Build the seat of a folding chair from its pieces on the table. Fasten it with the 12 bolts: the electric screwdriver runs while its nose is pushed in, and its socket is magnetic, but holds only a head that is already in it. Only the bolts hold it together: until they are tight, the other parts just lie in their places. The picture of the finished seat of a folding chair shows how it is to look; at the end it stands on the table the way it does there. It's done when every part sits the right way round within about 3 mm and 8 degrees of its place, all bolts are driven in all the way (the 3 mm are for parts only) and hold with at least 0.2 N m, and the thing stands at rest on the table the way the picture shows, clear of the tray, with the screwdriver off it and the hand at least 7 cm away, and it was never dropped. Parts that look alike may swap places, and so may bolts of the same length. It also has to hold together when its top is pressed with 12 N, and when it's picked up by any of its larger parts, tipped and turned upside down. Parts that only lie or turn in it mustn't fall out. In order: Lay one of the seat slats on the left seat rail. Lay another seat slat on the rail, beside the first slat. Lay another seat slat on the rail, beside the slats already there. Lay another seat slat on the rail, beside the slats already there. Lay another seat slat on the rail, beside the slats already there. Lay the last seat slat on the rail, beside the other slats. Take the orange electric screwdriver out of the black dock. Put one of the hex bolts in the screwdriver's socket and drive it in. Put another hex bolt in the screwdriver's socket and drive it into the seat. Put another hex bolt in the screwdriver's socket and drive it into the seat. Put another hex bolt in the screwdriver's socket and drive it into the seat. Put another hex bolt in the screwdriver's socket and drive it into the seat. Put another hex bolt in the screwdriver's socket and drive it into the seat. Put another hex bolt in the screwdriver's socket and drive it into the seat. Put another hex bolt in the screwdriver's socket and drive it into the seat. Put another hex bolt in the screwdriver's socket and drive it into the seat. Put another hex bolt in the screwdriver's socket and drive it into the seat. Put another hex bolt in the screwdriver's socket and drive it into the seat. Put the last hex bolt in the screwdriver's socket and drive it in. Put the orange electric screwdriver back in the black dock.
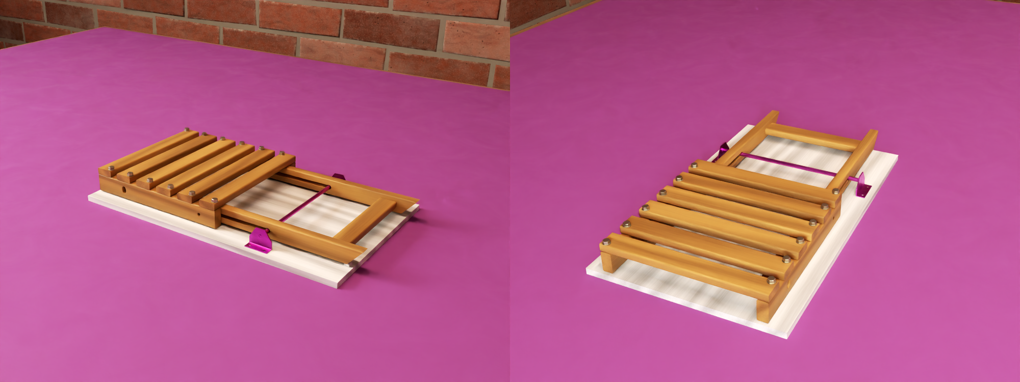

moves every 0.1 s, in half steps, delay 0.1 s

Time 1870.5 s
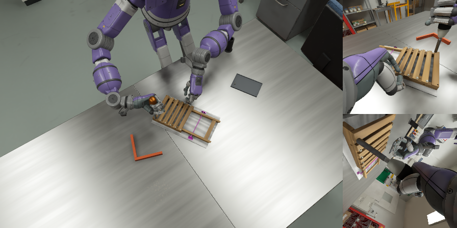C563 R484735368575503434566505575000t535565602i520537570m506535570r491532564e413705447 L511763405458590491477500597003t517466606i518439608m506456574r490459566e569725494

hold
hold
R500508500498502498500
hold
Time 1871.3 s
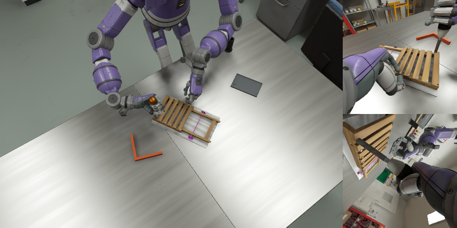C563 R484735368575503434566505575000t535565602i520537570m506535570r491532564e412705447 L511763405458590491477500597003t517466606i518439608m506456574r490459566e569725494

hold
hold
hold
Rt498505496
Rr498512489
Rm499510486
Rt498505497
hold
hold
hold
Rm500510486
hold
Rr499512490
hold
hold
Rm501510486
hold
hold
Rr500512489
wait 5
Rr499512490
Rm500510486
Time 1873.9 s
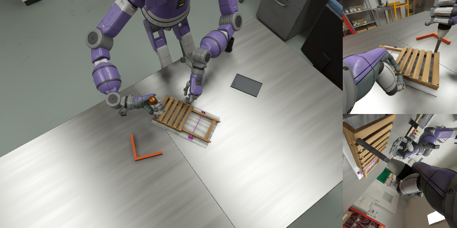C563 R484735368575503434566505575000t536565602i520537570m506535570r491532564e412704446 L511762405458590491477500597003t517466606i518439608m506456574r490459566e569725494

hold
hold
hold
hold
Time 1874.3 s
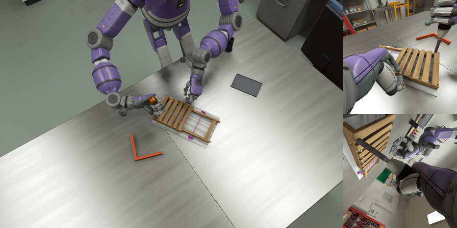C563 R484735368575503434566505575000t536565602i520537570m506535570r491532564e412704446 L511762405458590491477500597003t517466606i518439608m506456574r490459566e569725494

hold
hold
Rr498512489
hold
hold
hold
hold
Rm499510486
Ri502509485
Rt498506497r499512490
hold
hold
Rm500510486
hold
hold
hold
Rm501510486
hold
Rr500512490
Rt498506496
hold
hold
hold
hold
hold
Rm500510486r499512489
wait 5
Rr498512490
hold
R502506500498500498500 L504498503498498500500
R502506498500500500500i501509485 L509492508491496502500
R507506495504500503500 L516482521483490505500e518518544
R512506492507500507500 L530470536472480507500
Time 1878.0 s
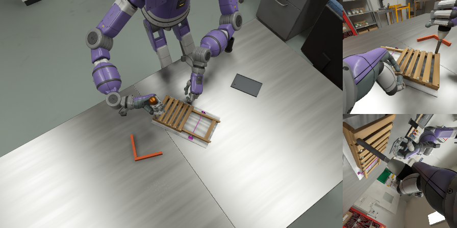C563 R485735368575506434566505575000t536565602i520537570m506535570r490532564e412704446 L512761406457589484474505596003t517466606i518439608m506456574r490459566e571727499

R514508488510500512500m500510486 L544460547464470507500
R517508485513502515500 L561456556460462509500
R520512481515502517500r499512489 L572460559464452507500e480534626
R522516482517500519500 L583468558472444507500
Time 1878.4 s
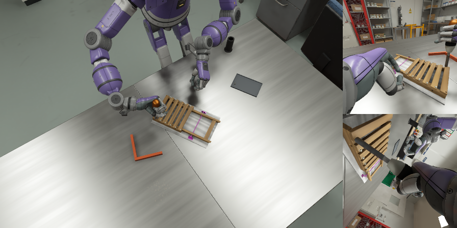C563 R488737365573520435566505575000t536565602i519537570m505535570r490532564e412700441 L524752416461578452450526583003t517466606i518439608m506456574r490459566e571735522

R522516482517500519500 L590476552485440505500
R518514481517500517500i502509485 L591490544502438502500e447514553
R516508483513500515500 L589502533516438501500
R513502486510502512500 L589512527529440499500
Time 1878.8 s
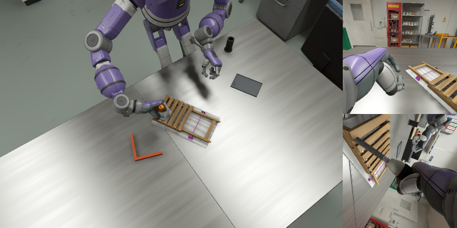C563 R492741361570536438565505576000t536565602i520537570m505535570r491532563e415697434 L543748424483577438420526554003t517466606i518439608m506456574r490459566e562738534

R508494491508502510500r499512490 L591524525539442499500e458506464
R505488497 L592532528547446501500
R502484498505500505500 L592538530551452501500
R500484500 L592544530555456502500
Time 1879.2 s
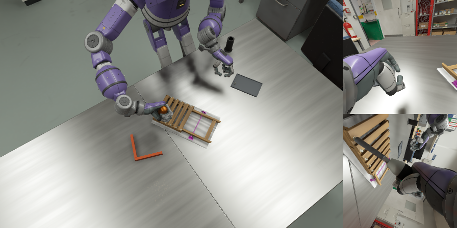C563 R493739360568541439565505576000t536565602i520537570m505535570r491532563e416694432 L563755430502592461405514527003t517466606i518439608m506456574r490459566e555738526

R498488500 L580550529551462501500e503492442
L566552527542470502500
R500496500 L549552521532480502500
L532552514522488502500
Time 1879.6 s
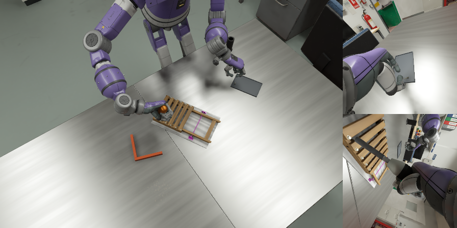C563 R493738360568542439565505576000t536565602i520537570m505535570r491532563e415693432 L577765437507599491401507509003t517466606i518439608m506456574r490459566e555737517

L517548507
L506536501504498501500
L502522498
L498510498
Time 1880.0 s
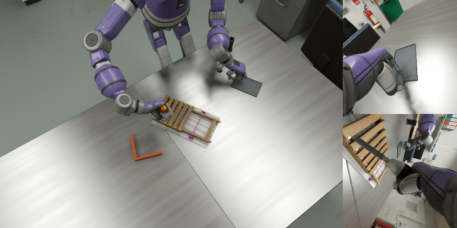C563 R493738360568542439565505576000t536565602i520537570m505535570r491532563e415693432 L579773438506600496400506507003t517466606i518439608m506456574r490459566e555737516

hold
hold
L500500500
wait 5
R500498500
Rr500512490
hold
hold
Rr499512490
hold
hold
hold
Ri502508485m499510487
hold
hold
Rr498512490
hold
hold
hold
Rm500510486
